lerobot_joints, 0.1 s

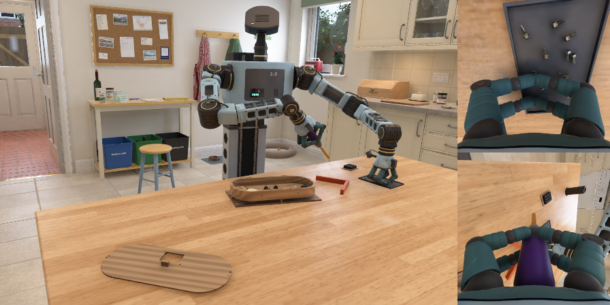R joints 59 22 -73 104 83 -59 -19, 376 126 915, -13 70 -71, 5 71 70, 6, tips 19 -11 109, 19 11 108, -19 13 108, -19 -13 108. L joints 52 42 -59 64 65 -82 -64, 542 340 754, -2 -1 -100, -17 99 0, 0, tips 19 5 107, 19 -5 107, -19 -5 108, -19 6 108. Torso joints 672. Base. Camera 1621 -701 1228, -91 32 -25, 33 94 2
{"right_j1.pos": 59.0, "right_j2.pos": 22.0, "right_j3.pos": -73.4, "right_j4.pos": 104.0, "right_j5.pos": 83.2, "right_j6.pos": -59.4, "right_j7.pos": -18.8, "right_grip.pos": 5, "right_thumb_x.pos": 18.5, "right_thumb_y.pos": -11.1, "right_thumb_z.pos": 108.5, "right_index_x.pos": 18.6, "right_index_y.pos": 10.9, "right_index_z.pos": 108.3, "right_middle_x.pos": -18.6, "right_middle_y.pos": 13.4, "right_middle_z.pos": 108.2, "right_ring_x.pos": -18.6, "right_ring_y.pos": -13.4, "right_ring_z.pos": 108.1, "left_j1.pos": 51.7, "left_j2.pos": 42.1, "left_j3.pos": -59.0, "left_j4.pos": 64.2, "left_j5.pos": 64.6, "left_j6.pos": -82.0, "left_j7.pos": -64.1, "left_grip.pos": 0, "left_thumb_x.pos": 18.6, "left_thumb_y.pos": 5.5, "left_thumb_z.pos": 107.5, "left_index_x.pos": 18.6, "left_index_y.pos": -4.9, "left_index_z.pos": 107.2, "left_middle_x.pos": -18.6, "left_middle_y.pos": -5.4, "left_middle_z.pos": 107.6, "left_ring_x.pos": -18.6, "left_ring_y.pos": 6.2, "left_ring_z.pos": 107.5, "t1.pos": 672.4, "forward.pos": 0.0, "left.pos": 0.0, "turn_left.pos": 0.0}

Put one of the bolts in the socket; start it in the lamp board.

{"right_j1.pos": 59.1, "right_j2.pos": 22.0, "right_j3.pos": -73.4, "right_j4.pos": 104.1, "right_j5.pos": 83.2, "right_j6.pos": -59.5, "right_j7.pos": -18.7, "right_grip.pos": 0, "right_thumb_x.pos": 18.5, "right_thumb_y.pos": -1.0, "right_thumb_z.pos": 100.5, "right_index_x.pos": 18.6, "right_index_y.pos": -3.0, "right_index_z.pos": 95.3, "right_middle_x.pos": -18.6, "right_middle_y.pos": -3.5, "right_middle_z.pos": 94.2, "right_ring_x.pos": -18.6, "right_ring_y.pos": 2.6, "right_ring_z.pos": 95.1, "left_j1.pos": 51.9, "left_j2.pos": 42.0, "left_j3.pos": -59.0, "left_j4.pos": 64.1, "left_j5.pos": 64.6, "left_j6.pos": -82.2, "left_j7.pos": -64.1, "left_grip.pos": 0, "left_thumb_x.pos": 18.6, "left_thumb_y.pos": 2.5, "left_thumb_z.pos": 105.5, "left_index_x.pos": 18.6, "left_index_y.pos": 0.1, "left_index_z.pos": 104.2, "left_middle_x.pos": -18.6, "left_middle_y.pos": 0.6, "left_middle_z.pos": 103.6, "left_ring_x.pos": -18.6, "left_ring_y.pos": -0.8, "left_ring_z.pos": 103.5, "t1.pos": 672.5, "forward.pos": -0.1, "left.pos": 0.1, "turn_left.pos": 0.0}
